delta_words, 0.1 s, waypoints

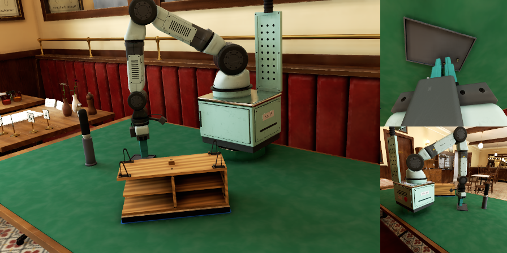R -225 539 1419, 0 100 0, -21 0 98, 10. Camera 573, -2 30 95, 100 8 0

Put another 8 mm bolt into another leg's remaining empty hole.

R right 1 down 5 tipaway 1 tipleft 1
